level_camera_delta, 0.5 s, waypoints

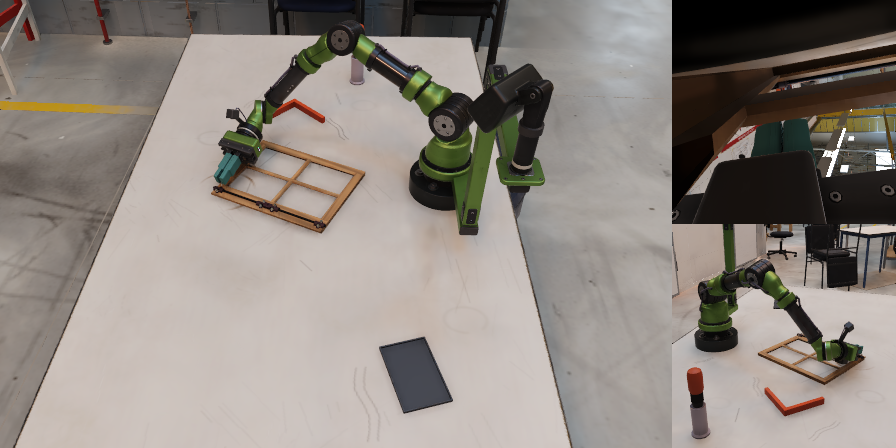R -288 997 1213, -43 30 -85, 89 0 -45, 6. Camera 1043, 0 69 72, 100 1 0

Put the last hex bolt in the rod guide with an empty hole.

R496506503501500499494
